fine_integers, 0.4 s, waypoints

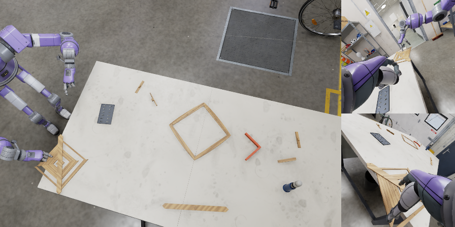R 638 -259 62, -2 -1 -100, 73 68 -2, 61, tips 15 -4 125, 16 100 126, 6 43 87, -10 41 88. L 500 192 164, 11 -18 -98, -52 83 -21, 0, tips 32 -78 95, 29 -110 122, 6 -40 64, -10 -38 59. Base. Camera 1581 -87 1689, -26 30 -92, 80 59 -3
63786,-25920,6173,-12517,-28684,331,6076,1475,-429,12526,1642,9953,12583,551,4340,8678,-1043,4085,8839,49999,19159,16427,-8443,29463,-3118,0,3243,-7767,9458,2861,-10989,12168,550,-4047,6361,-999,-3794,5902,0,0,0

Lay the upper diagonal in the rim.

63784,-25924,6164,-12582,-28687,352,7193,1469,-1256,12328,1507,10534,12403,576,4342,7463,-1009,3993,6603,50043,19101,16421,-8594,29428,-3093,0,3243,-7806,9512,2946,-10933,12118,553,-4049,6354,-1002,-3795,5895,-23,-11,0
